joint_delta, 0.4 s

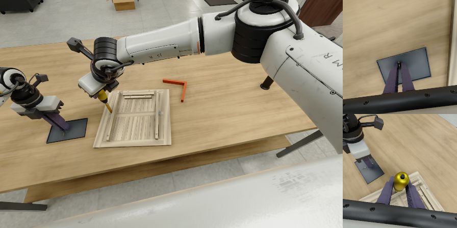R joints 94 -1 -105 75 -107 45 -137, 566 175 152, 43 44 -79, 71 -71 0, 32. L joints 51 43 -47 71 -120 94 9, 530 370 16, -3 0 -100, -14 -99 0, 9. Torso joints 342. Base. Head -12 55. Camera 141 -15 540, 56 -12 -82, -21 -98 0

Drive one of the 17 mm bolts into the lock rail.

R497502497502495497503468 L500500498504496500504497
